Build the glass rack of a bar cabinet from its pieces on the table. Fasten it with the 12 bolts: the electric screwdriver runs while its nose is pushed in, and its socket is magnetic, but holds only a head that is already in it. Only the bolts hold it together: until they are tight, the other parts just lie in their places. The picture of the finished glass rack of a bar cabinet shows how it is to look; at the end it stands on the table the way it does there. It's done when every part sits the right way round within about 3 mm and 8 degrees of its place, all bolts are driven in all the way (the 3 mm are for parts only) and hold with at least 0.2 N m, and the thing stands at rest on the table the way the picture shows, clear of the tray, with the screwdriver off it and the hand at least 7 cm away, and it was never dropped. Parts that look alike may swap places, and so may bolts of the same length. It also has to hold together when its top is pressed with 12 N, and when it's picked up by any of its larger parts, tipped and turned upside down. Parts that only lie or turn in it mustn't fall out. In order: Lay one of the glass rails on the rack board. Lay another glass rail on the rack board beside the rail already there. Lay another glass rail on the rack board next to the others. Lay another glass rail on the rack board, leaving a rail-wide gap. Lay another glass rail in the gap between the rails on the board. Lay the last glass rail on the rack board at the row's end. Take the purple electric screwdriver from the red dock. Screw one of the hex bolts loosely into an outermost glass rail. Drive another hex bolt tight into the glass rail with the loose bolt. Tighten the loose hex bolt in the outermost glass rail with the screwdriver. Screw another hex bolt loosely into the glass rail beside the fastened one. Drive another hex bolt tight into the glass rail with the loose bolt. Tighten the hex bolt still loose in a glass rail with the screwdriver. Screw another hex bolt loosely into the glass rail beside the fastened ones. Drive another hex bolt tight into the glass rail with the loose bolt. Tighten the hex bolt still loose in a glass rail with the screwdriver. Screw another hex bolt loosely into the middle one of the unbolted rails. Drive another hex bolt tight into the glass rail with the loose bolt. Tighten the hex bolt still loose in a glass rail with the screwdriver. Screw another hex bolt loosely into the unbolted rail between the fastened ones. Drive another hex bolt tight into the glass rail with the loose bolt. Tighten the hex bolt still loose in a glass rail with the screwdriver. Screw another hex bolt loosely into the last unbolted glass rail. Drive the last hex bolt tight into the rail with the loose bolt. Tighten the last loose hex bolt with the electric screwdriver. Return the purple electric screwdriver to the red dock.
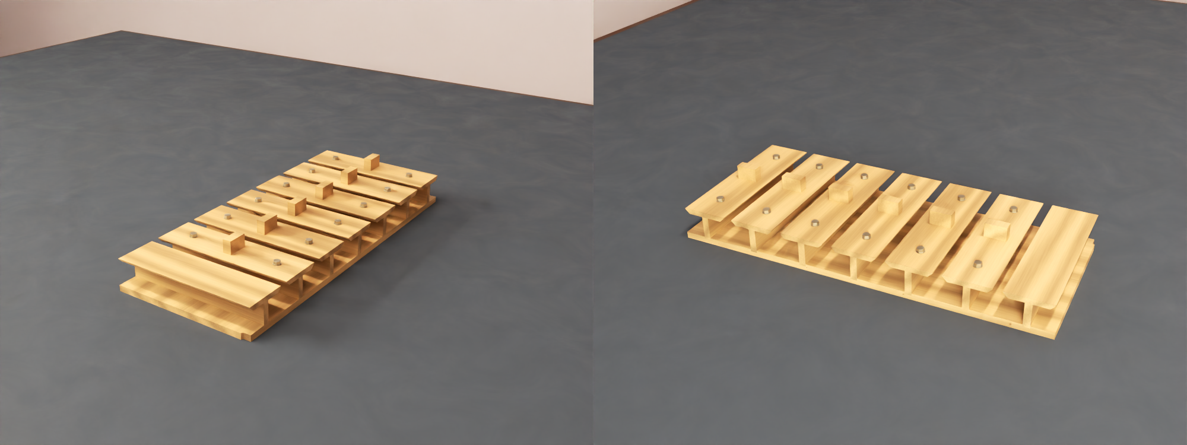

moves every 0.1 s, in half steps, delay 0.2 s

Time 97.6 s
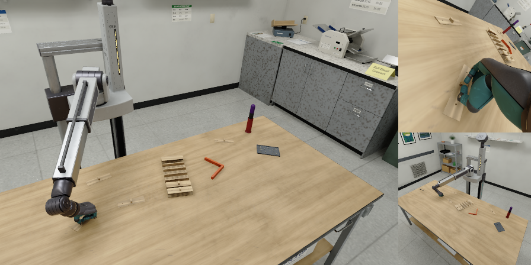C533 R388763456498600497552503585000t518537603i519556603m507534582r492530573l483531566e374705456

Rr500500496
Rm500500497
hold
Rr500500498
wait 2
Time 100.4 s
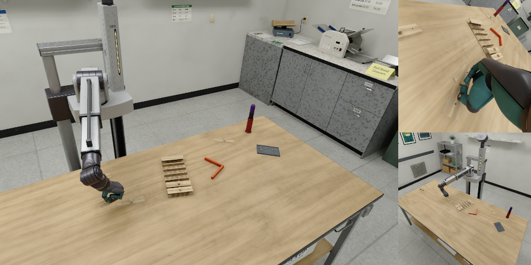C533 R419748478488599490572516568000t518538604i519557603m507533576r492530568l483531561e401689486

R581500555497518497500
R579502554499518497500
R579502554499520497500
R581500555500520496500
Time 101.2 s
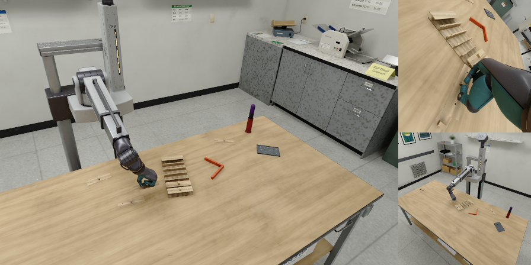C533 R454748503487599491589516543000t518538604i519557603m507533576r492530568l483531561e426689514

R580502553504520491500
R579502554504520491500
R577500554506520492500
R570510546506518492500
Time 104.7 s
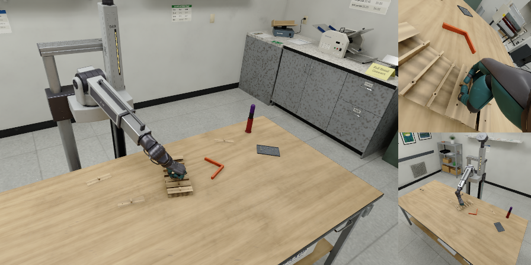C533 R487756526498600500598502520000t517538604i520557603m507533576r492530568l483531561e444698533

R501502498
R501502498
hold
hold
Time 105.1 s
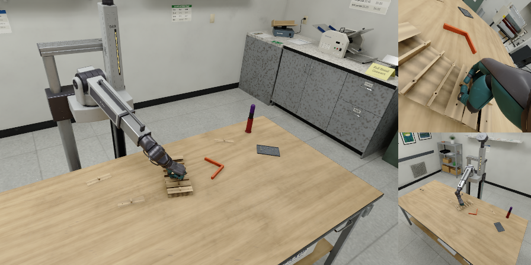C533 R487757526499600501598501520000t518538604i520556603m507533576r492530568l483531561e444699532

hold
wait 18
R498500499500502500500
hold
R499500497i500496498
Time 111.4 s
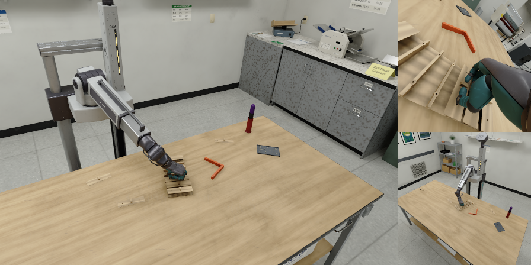C533 R487757526499600501598501518002t518532604i518563605m506536586r491531577l482532570e443699533

R501494498
R499494497
R499492497
R498488499
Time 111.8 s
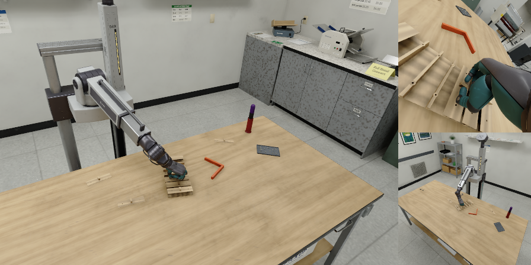C533 R487756526499600501598501518002t518532604i518563605m506536587r491531578l482532570e443699533

R498486499
R499486497
R499490497
R499496497500502500500
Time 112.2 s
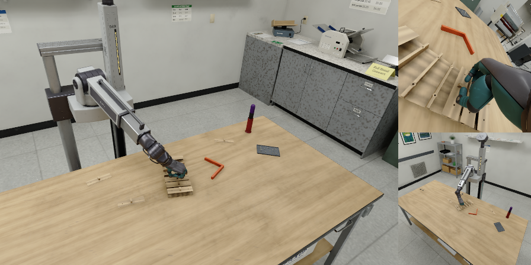C533 R487754526499600501598501518002t518532604i518563605m506536587r491531578l482532570e443696533

hold
hold
hold
hold
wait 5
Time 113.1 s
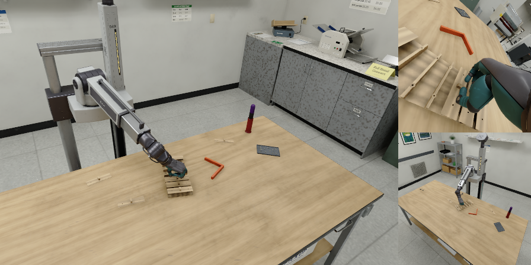C533 R487753526499600501599501517002t518532604i518563605m506536587r491531578l482532570e443696533

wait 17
R497488497
R492470492500498500500
R475464481499496502500
R452472465498494504500
R434486451498494504500
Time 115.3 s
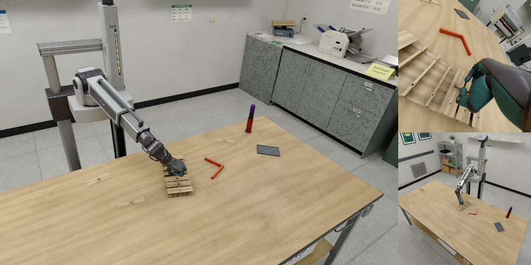C533 R484748524499600501598501519002t518532604i518563605m506536587r491531578l482532570e441691532

R426494443499492502500
R424498443499492502500
R426500443498492504500
R426502443498492504500
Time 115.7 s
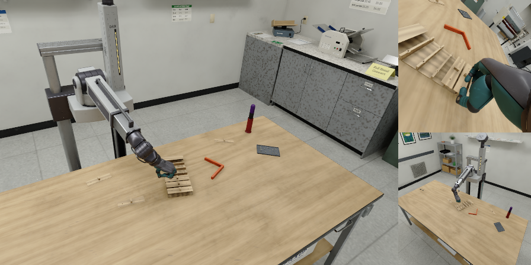C533 R469746513497600500597503524002t518532604i518563605m506536587r491531578l482532570e429689522

R427502442501492503500
R426500443501492503500
R426500443499492502500
R426502443500492500500
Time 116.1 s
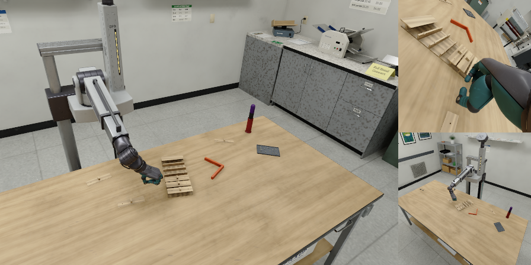C533 R453746501496600499595504530002t518532604i518563605m506536587r491531578l482532570e417689510

R428504444500492500500
R435514449500494500500
R448532459500496500500
R468544474500496500500
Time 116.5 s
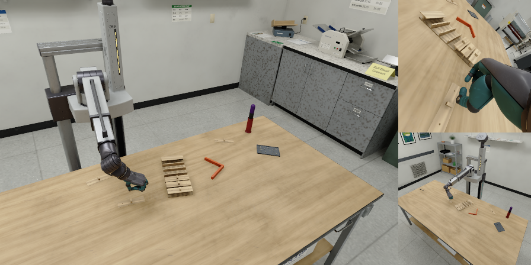C533 R437748489497600499594503535002t518532604i518563605m506536587r491531578l482532570e404691498

R485544489
R494532498
R498514499499500502500
hold
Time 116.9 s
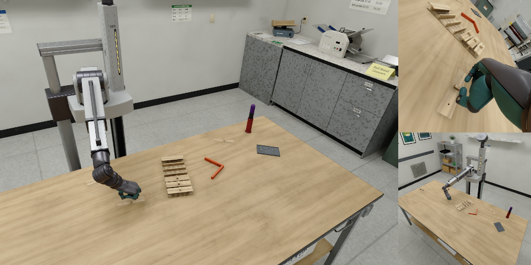C533 R432756485497600499593503537002t518532604i518563605m506536587r491531578l482532570e401698495

hold
hold
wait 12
R501508498
R501518498
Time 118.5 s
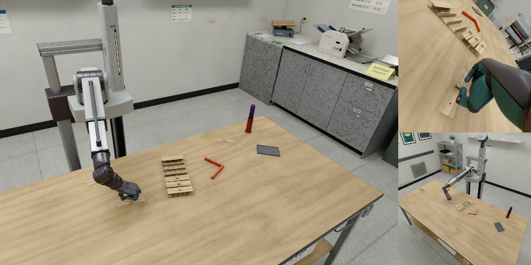C533 R432757486497600499593503537002t518532604i518563605m506536587r491531578l482532570e401699495

R503524499
R503522499
R500520500
R498518499
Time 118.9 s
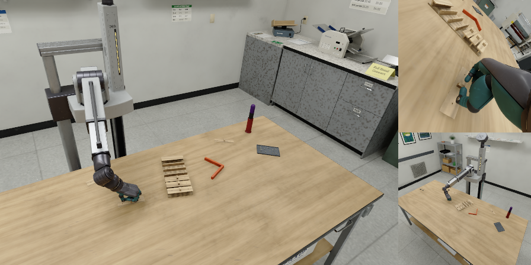C533 R433760486497600499593503537002t518532604i518563605m506536587r491531578l482532570e401702494

R501510498
R501504498
hold
hold
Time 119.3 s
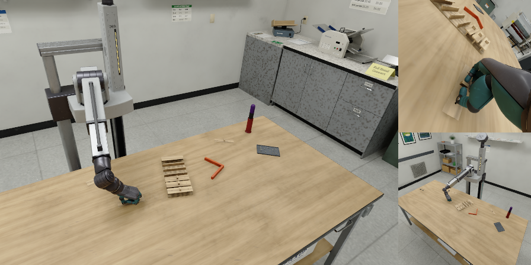C533 R433763485497600499593503537002t518532604i518563604m506536587r491531578l482532570e401705494

hold
hold
Ri500501501
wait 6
Ri499501501
hold
hold
hold
R500498500
Rt500502500i500499500
R501498498t500505500i501495499
hold
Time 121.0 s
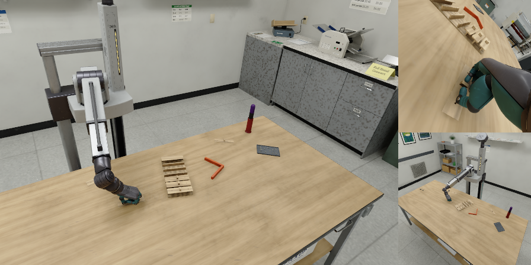C533 R433763486497600499593503537002t518532604i518564605m506536587r491531578l482532570e401704495

Ri501495499
Rt500502500i501495499
Ri501495499
Rt500498499i500499499r500500499
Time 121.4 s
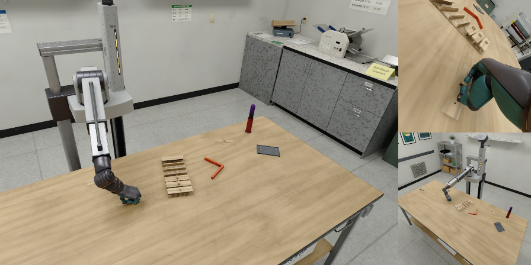C533 R433763485497600499593503537000t518537604i519558604m506536587r491531578l482532570e401704494

Rt500501498i500498498m500499496r500499496l501500497
Rm500498496l501499496
Rt500504498i500497498m500498496r500499496
Rm501498496r500499496l501499496
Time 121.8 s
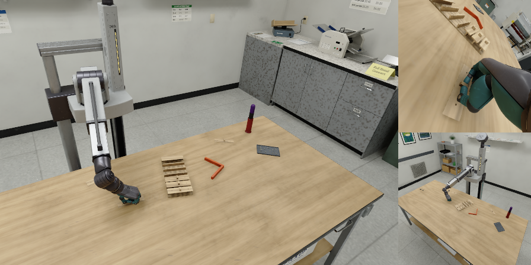C533 R433763485497600499593503537000t518537604i519556603m506535584r491531575l483532568e401704494

Rm501498496r500499496
Ri501497498m500499496r500499496l501500497
Rm500499497r500499496l500500498
Rm500500497l500500498
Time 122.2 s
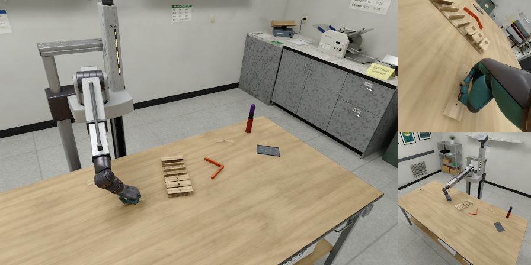C533 R433763485497600499593503537000t517538603i519556603m507533580r492529571l483531564e401704494

Rm500500497r500500497
hold
hold
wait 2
Rt501502499
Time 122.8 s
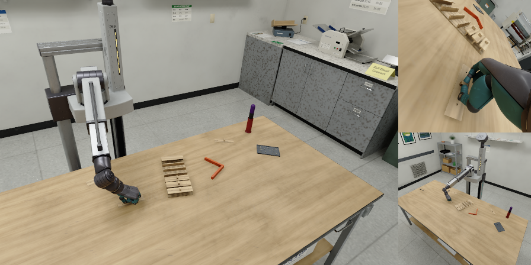C533 R433763485497600499593503537000t517538603i520557603m507533576r492529568l483531561e401704494

hold
hold
hold
hold
hold
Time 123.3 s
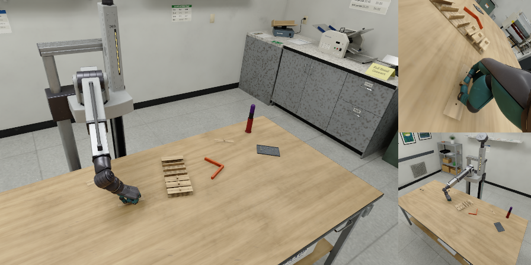C533 R433763485497600499593503537000t518538604i520557603m507533576r492529568l483531561e401704494

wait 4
R500486500
R503464503
R514452519502504501500
R531450539501506503500
R545462558498508504500
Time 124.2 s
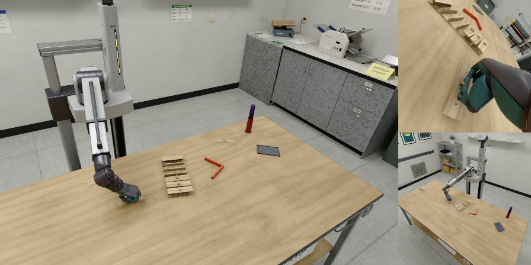C533 R433758486497600499593504536000t518538604i520557603m507533576r492529568l483531561e402698497

R554482568499508502500
R557494571501510503500
R559500572501510503500
R560500575500508500500
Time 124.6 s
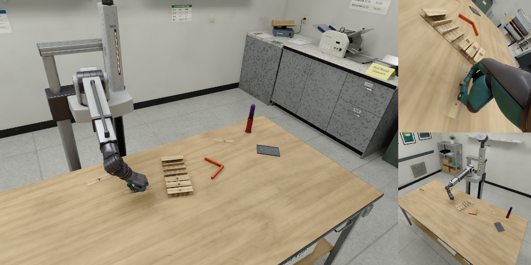C533 R444751500494600499595506531000t518538604i520557603m507533576r492529568l483531561e412693512

R560498575501508498500
R560498575501508498500
R562500575501506498500
R562500575501506498500
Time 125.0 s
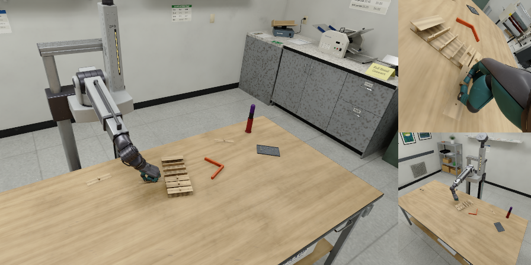C533 R457751517493600499597507524000t518538604i520557603m507533576r492529568l483531561e422692528

R558500574502508496500
R556498573502506496500
R556498573502506496500
R553504565502506494500
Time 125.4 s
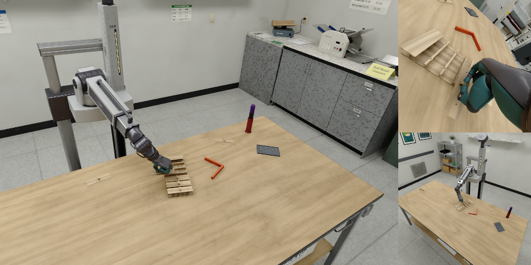C533 R470751534494600499598506519000t518538604i520557603m507533576r492529568l483531561e431692543

R543514553502504494500
R527520533
R511524511i500497499
R501518498
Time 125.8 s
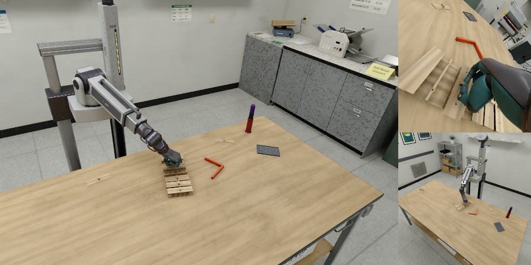C533 R481753547496600500599504515000t518538604i520557603m507533576r492529568l483531561e438694554

R499506497
hold
hold
R499500497
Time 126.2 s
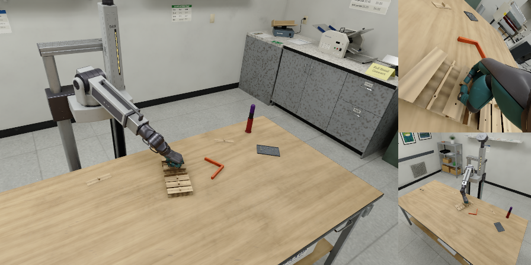C533 R482756548497600501599503515000t518538604i519557604m507533576r492529568l483531561e438696554

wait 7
Ri501496498
hold
hold
hold
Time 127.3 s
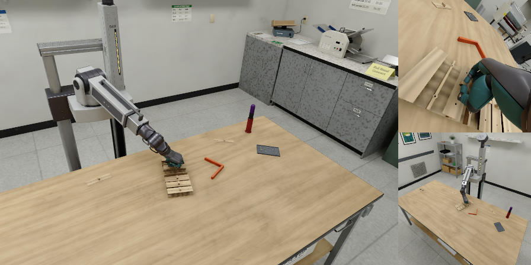C533 R482756548497600501599503515000t518538604i519556604m507533576r492529568l483531561e438697554

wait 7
R499500497
R499502497503500499500
R499502497503498499500
hold
R499500497
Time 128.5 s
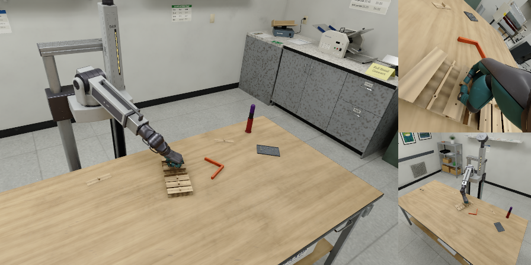C533 R482756548497600501599503516000t518538604i520556604m507533576r492529568l483531561e438697553

R499502497501498498500
hold
R499502497502498501500
R497500497502498501500
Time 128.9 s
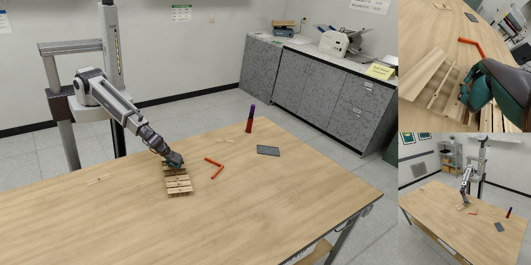C533 R482756548498600502599502517000t518538604i520556604m507533576r492529568l483531561e437697553

R499500497
R498502499
R498504499500498500500
R499504497
